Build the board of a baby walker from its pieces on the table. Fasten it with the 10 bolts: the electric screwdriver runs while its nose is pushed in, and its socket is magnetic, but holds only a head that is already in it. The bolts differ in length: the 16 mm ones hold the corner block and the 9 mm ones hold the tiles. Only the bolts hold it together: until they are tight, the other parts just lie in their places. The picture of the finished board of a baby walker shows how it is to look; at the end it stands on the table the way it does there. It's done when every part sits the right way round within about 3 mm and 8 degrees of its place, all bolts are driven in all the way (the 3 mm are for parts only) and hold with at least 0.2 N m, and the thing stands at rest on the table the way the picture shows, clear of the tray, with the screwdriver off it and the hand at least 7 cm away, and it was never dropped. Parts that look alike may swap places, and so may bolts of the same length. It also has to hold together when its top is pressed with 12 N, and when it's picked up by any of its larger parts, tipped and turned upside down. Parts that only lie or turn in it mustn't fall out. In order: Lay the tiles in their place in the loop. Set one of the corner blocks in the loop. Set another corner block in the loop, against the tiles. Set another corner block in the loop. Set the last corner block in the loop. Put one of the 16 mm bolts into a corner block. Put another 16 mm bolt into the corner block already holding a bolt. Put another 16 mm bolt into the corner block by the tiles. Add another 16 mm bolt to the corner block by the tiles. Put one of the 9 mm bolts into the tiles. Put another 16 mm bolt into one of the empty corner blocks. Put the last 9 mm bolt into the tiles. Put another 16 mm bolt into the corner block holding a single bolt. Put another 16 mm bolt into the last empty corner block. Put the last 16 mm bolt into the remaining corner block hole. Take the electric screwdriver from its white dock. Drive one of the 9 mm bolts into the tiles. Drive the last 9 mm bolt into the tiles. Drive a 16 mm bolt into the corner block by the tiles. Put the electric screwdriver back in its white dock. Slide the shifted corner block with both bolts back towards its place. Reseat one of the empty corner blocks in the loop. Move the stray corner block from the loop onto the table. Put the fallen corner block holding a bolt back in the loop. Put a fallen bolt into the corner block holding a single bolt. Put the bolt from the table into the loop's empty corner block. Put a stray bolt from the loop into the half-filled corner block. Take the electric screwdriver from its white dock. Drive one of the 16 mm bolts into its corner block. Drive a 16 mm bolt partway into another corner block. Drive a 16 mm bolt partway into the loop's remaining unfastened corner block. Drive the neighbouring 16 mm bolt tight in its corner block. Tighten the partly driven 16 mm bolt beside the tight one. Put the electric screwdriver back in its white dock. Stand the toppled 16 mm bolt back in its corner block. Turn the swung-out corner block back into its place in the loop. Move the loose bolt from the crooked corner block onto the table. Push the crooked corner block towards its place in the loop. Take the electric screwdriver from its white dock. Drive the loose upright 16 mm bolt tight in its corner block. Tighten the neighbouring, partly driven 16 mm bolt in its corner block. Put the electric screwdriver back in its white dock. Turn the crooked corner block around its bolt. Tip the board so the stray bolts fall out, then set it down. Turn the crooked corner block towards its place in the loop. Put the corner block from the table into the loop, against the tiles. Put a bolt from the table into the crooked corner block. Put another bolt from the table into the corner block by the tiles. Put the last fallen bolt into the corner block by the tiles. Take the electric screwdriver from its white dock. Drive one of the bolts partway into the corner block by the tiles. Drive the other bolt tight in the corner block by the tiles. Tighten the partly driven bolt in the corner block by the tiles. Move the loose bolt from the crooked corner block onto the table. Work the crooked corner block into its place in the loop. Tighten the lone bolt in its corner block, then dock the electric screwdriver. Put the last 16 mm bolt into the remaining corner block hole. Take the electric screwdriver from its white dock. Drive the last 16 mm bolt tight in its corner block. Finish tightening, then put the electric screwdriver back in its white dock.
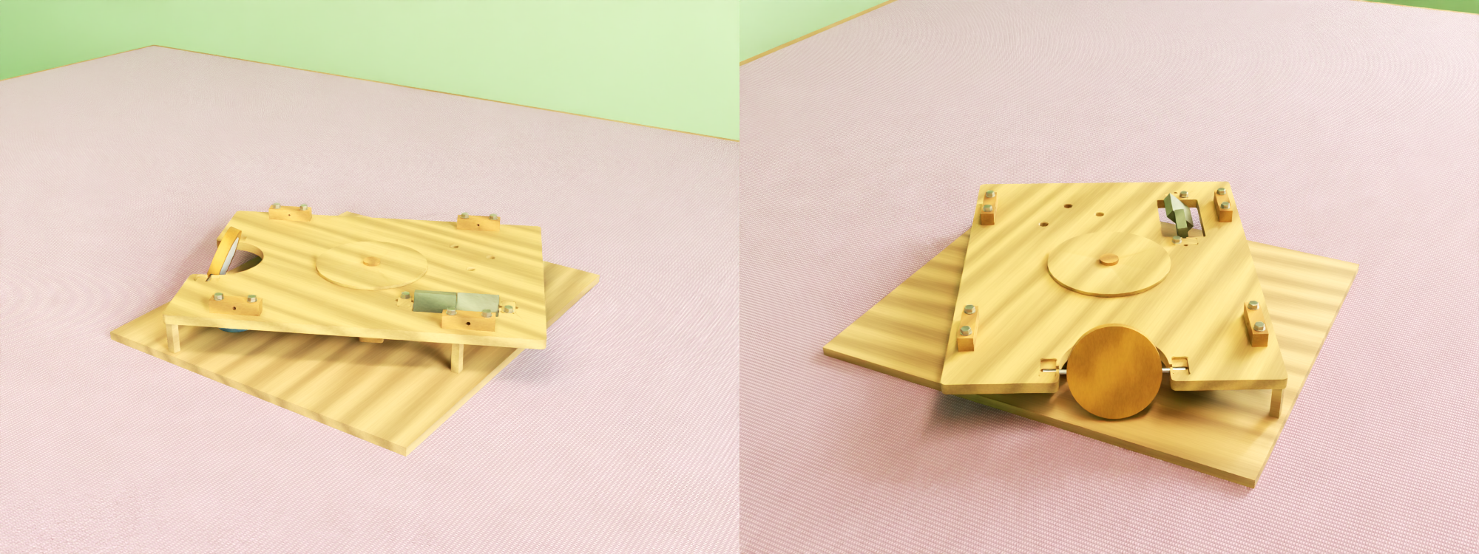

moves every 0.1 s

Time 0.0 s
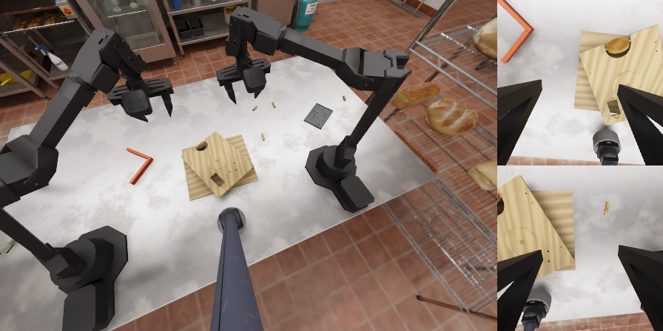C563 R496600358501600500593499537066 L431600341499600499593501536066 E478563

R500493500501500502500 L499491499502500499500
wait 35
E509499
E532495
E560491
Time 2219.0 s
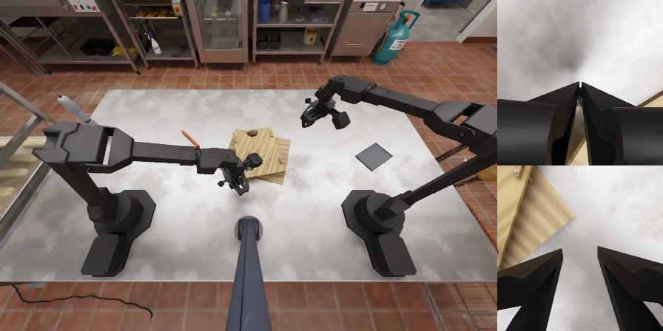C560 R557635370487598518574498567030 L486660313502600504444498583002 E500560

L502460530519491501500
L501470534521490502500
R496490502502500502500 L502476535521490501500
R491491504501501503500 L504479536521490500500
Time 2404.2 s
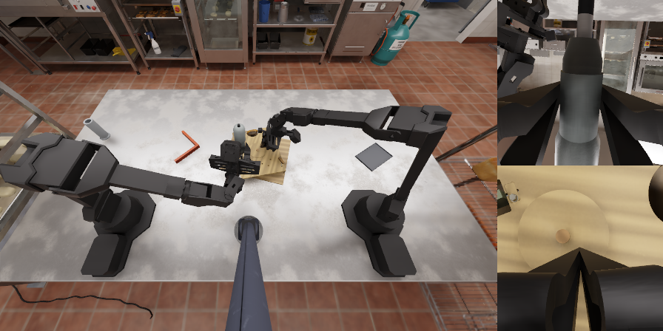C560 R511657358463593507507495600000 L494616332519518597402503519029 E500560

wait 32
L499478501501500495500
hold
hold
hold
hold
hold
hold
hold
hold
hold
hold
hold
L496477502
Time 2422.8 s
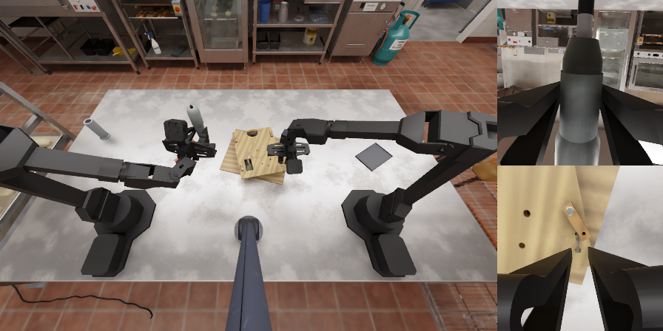C560 R532654334497600503600503508014 L461608342519518597402503519029 E500560

R497506499
R497507499
R498507499
R499506500
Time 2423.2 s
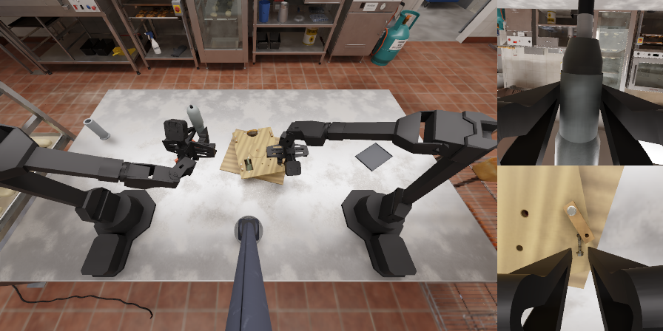C560 R531657334497600503600503508014 L461608342519518597402504519029 E500560

hold
R499502501
R499502501
hold
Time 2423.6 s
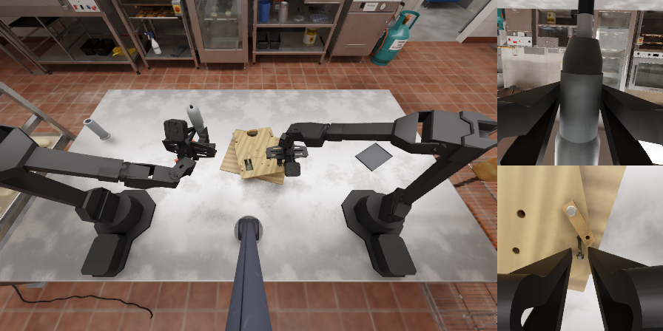C560 R531658334497600503600503508014 L461608342519518597402504519029 E500560

R499502500
hold
R499501500
R499500500500500500486
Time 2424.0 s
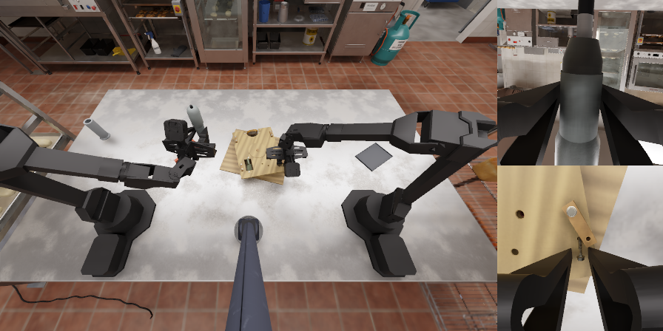C560 R531659334497600503600503508013 L461608342519518597402504519029 E500560

hold
hold
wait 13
R498492502501500501500
R496480503502500503500
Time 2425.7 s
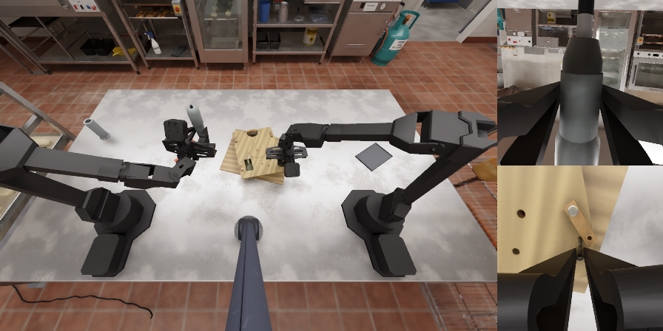C560 R531659334496600503600503508006 L461608342519518597402504519029 E500560

R497469507502501504500
R498458513502503504500
R506457525503507504500
R517464538502512504500
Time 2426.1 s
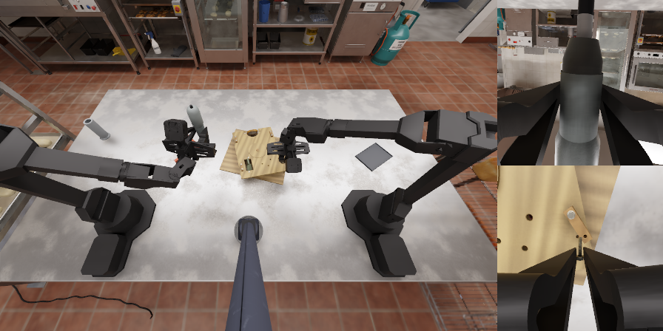C560 R532652336497600503600503506006 L461608342519518597402504519029 E500560

R528480546502516503500
R537496549501518501500
R541504547501518501500
R543508545501518501500
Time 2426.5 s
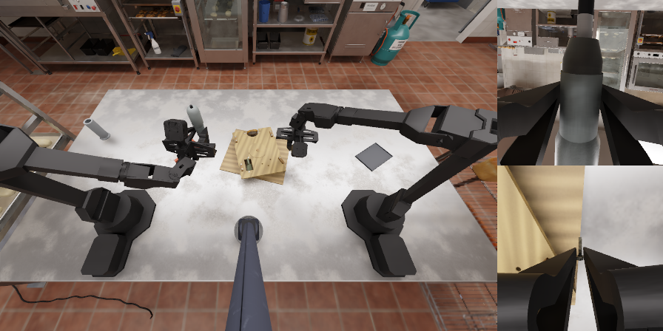C560 R543650350497600504599503488006 L461608342519518597402504519029 E500560

R545511543500518500500
R547511541500518500500
R547512537500518500500
R548515535501518501500
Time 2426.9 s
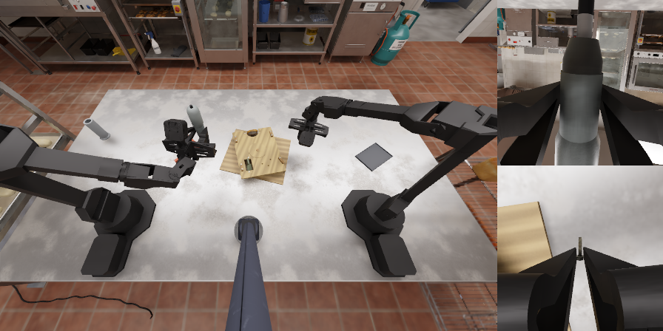C560 R558654363498600504595503468006 L461608342519518597402504519029 E500560

R543520529501516501500
R536525523501513501500
R525526514501509500500
R513523507
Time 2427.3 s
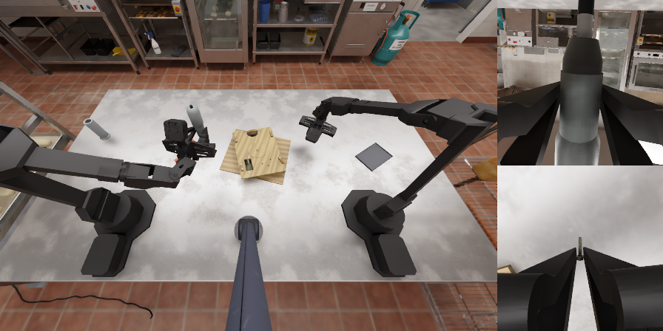C560 R571662371499600505589503454006 L461608342519518597402504519029 E500560

R505518503
R501513501
R501508501
R501503501500500501515
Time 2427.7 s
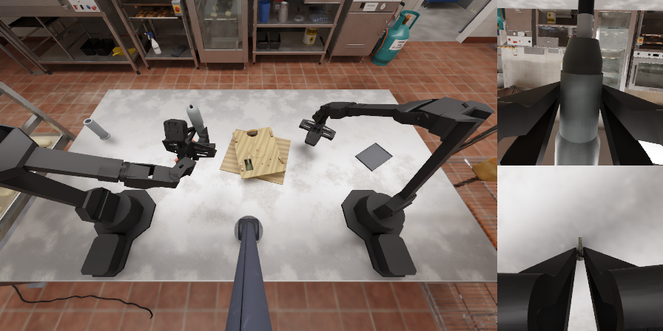C560 R572667372499600505588503453006 L461608342519518597402504519029 E500560

R501500502500500501507
R499500502
hold
R499500502501501500500
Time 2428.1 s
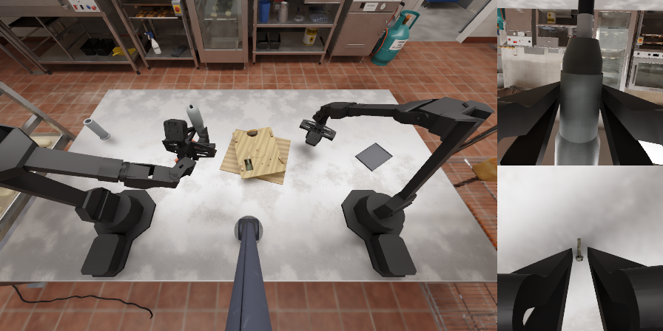C560 R572667372499600505588503453013 L461608342519518597402504519029 E500560

hold
hold
R498492504502501501500
R496482507503501502500
R496475508504501502500
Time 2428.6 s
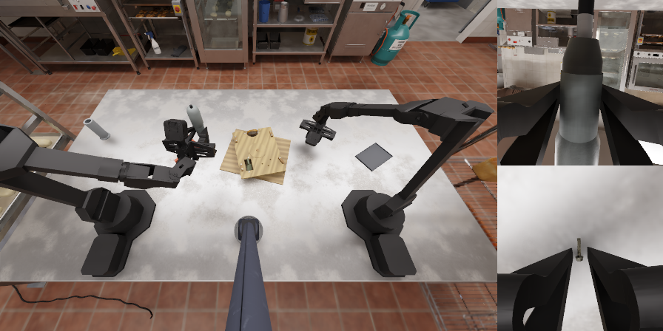C560 R572667372499600504588503453013 L461608342519518597402504519029 E500560

R496470508
R496471508
hold
hold
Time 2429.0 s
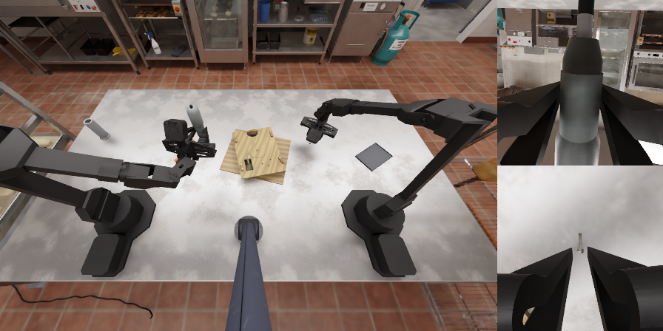C560 R572663372499600505588503452013 L461608342519518597402504519029 E500560

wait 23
R497486506
hold
hold
hold
hold
hold
hold
hold
hold
hold
hold
hold
hold
hold
hold
hold
hold
hold
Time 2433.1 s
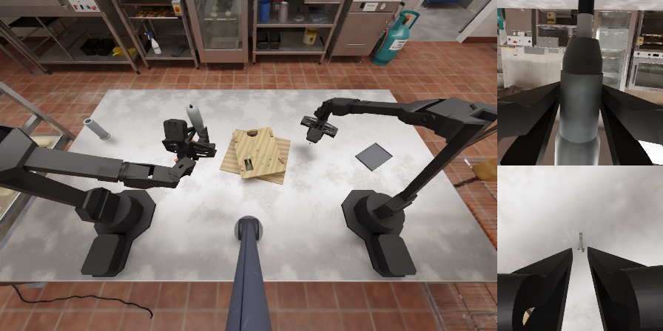C560 R572663372499600505588504452013 L461608342519518597402504519029 E500560

R497484506
R497479506
R494470505504498502500
R488460502504494502500
R480456496504489502500
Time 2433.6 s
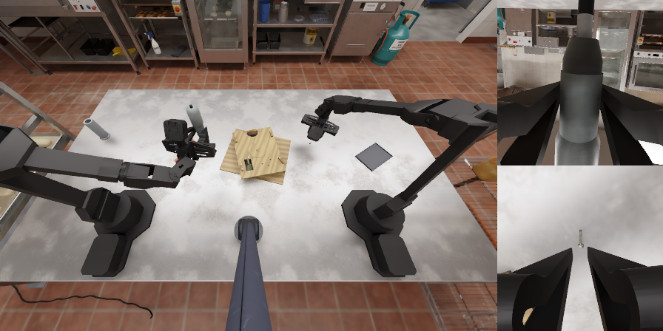C560 R572659372499600505589503454013 L461608342519518597402504519029 E500560

R470459491504483502500
R463466487504479502507
R461473484504477502500
R460477482503477502500
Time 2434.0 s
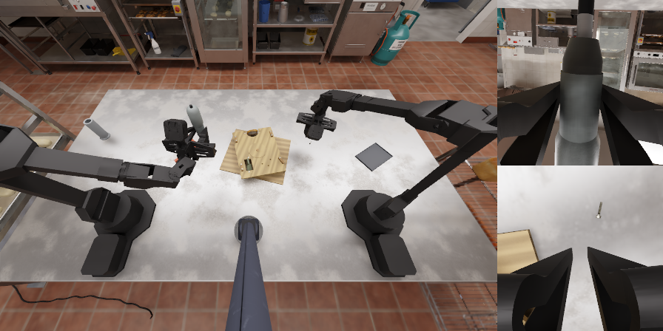C560 R563651367498600505596503474013 L461608342519518597402504519029 E500560

R461479481503477502500
R461479480503477502500
R462480479504476502500
R462480477504476502500
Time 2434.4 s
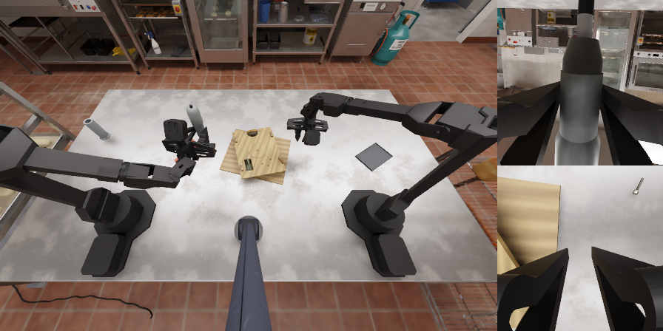C560 R551649360497600504600503500020 L461608342519518597402504519029 E500560

R464480476504476502500
R466479475503476502500
R467479474503476503500
R469483474503477503500
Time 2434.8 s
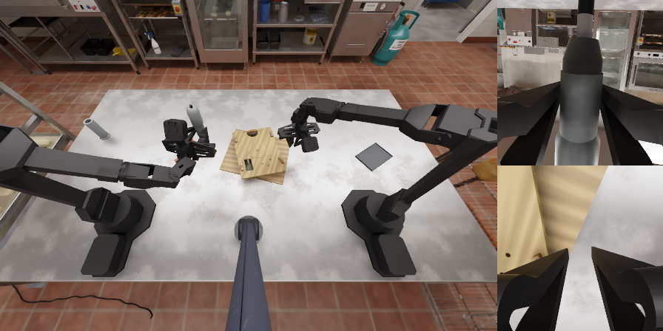C560 R541648351497600504596502527020 L461608342519518597402504519029 E500560

R471491474502478502500
R475500475502481502500
R481509479501484501500
R488516484500489500500
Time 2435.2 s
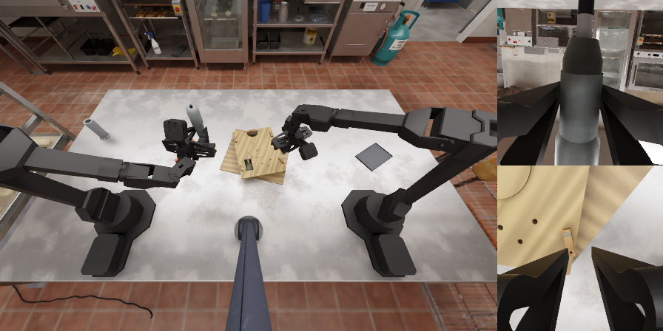C560 R534648342496600504588502548020 L461608342519518597402504519029 E500560

R495518490
R498513495
R498507498
hold
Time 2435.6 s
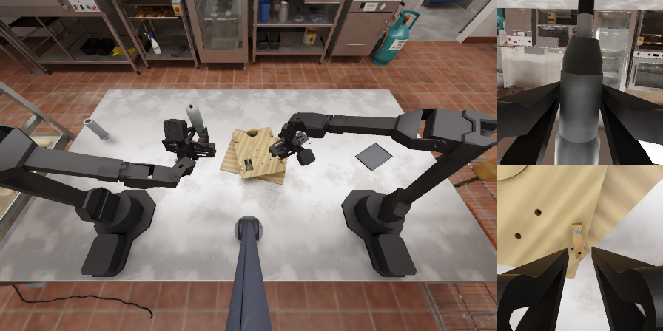C560 R533653340497600503585501552020 L461608342519518597402504519029 E500560

hold
hold
hold
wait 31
R498498500501500501504
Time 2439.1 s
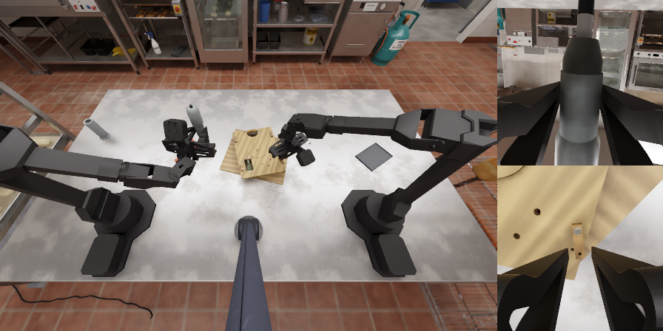C560 R533654339497600503585501553020 L461608342519518597402504519029 E500560

R498500501501499501500
R499502501501498501500
R499505501501497501497
R499508501
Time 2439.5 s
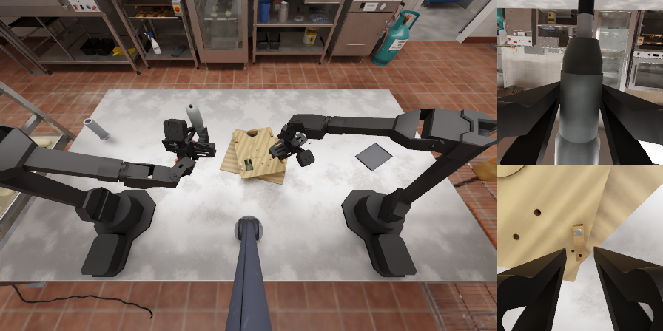C560 R532655340497600503584501554021 L461608342519518597402504519029 E500560

R499509501501498501500
R499508501
R499506501
hold
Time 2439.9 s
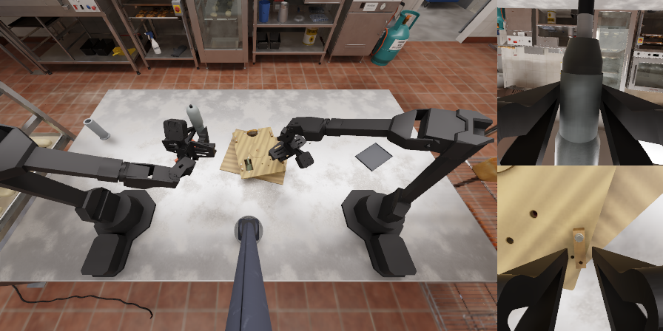C560 R532658340496600503583501555021 L461608342519518597402504519029 E500560

hold
R499499501501500500479
hold
hold
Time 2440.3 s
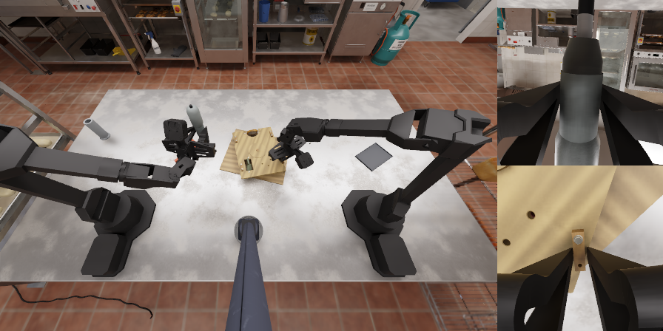C560 R533658340497600504584501555009 L461608342519518597402504519029 E500560

hold
hold
hold
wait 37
R498497501
